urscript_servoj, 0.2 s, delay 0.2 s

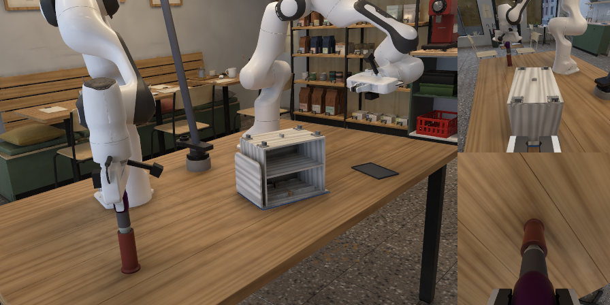R joints 48 -11 -82 145 -15 37 -75, 444 -599 943, 1 3 -100, 80 -60 -1, 36. L joints 6 17 -23 116 62 113 37, 535 292 1079, -34 -93 -16, -94 34 0, 9. Camera 1324 -1063 1343, -70 65 -30, 69 72 -6
servoj([0.8385, -0.1859, -1.4300, 2.5380, -0.2585, 0.6471, -1.3060]) # right
rq_move(139) # right
servoj([0.1049, 0.2990, -0.4055, 2.0229, 1.0758, 1.9718, 0.6466]) # left
rq_move(225) # left

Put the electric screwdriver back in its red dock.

servoj([0.8437, -0.1752, -1.4339, 2.5395, -0.2598, 0.6403, -1.3038]) # right
rq_move(62) # right
servoj([0.1054, 0.2984, -0.4056, 2.0230, 1.0752, 1.9709, 0.6481]) # left
rq_move(224) # left
